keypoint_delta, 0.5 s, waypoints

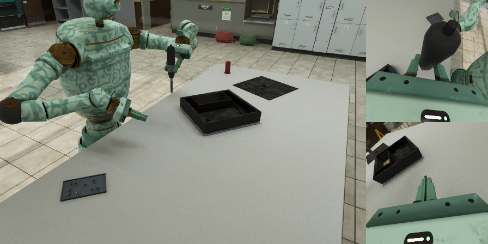R -169 530 954, 88 46 7, 0 14 -99, 2. L -53 358 1094, -36 67 -65, -87 0 49, 35. Base. Camera 1407, 0 50 87, 100 0 0

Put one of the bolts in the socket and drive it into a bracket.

R550508565495441573509436584 L500499500530500484469500518 B500500500
